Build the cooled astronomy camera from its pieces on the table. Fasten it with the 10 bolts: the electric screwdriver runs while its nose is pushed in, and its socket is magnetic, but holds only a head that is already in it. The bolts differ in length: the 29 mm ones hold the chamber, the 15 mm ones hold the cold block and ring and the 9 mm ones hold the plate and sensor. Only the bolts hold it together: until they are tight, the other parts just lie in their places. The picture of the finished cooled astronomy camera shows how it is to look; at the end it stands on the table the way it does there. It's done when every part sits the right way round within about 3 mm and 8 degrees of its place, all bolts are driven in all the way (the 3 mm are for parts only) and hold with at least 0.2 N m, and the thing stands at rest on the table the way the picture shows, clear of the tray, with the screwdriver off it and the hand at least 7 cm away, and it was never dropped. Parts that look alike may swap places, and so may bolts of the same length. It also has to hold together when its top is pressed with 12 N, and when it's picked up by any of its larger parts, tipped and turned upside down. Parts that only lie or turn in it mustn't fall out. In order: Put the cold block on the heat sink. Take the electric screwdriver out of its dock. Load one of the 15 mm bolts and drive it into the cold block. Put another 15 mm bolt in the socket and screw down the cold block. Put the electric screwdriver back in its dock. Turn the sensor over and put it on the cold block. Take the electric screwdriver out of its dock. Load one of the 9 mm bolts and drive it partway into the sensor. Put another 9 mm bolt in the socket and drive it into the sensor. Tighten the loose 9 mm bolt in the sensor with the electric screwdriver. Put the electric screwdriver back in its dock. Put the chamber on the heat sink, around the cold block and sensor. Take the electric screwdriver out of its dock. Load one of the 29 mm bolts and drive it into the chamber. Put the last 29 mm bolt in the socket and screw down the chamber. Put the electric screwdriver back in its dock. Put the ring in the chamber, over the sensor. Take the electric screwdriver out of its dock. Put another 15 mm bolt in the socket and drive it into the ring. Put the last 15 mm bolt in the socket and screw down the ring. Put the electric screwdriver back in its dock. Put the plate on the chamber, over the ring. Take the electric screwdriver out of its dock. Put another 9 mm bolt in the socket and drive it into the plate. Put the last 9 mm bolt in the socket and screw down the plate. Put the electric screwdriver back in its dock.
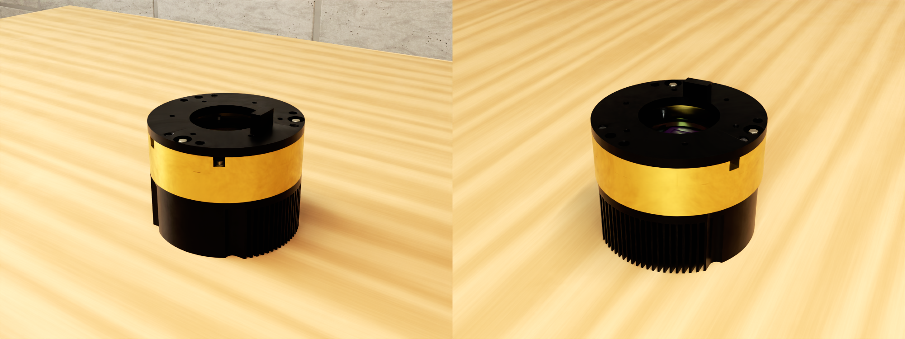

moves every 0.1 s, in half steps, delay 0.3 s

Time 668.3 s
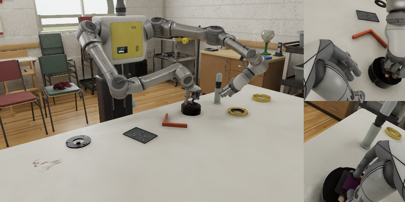C520 R554633596491597521578494562014t516530622i518572624m507549568r489547561e454595557 L597613583454568557556472578028t515471634i526427635m506427635r489457571e593541640

Rt499513496
Rt499513496
Rt499513496
Rt499513496
Rt499513496
Rt499513496
Rt499513496
Rt499513496
Rt500513496
Rt500513496
Rt500513496
Rt500513496
Rt500513496
Rt500513496
Rt500513496
Rt500513496
Rt500513496
Rt500513496
Rt500513496
Rt500513496
Rt500513496
Rt500513496
Rt500513496
Rt500513496
Rt500513496
Rt500513496
Rt500513496
Rt500513496
Rt500513496
Rt500513496
Rt500513496
Rt500513496
Rt500512497i501488495
Rt500505499i500494498
Rt500499500i501500500
Ri501501500
Rt500499500
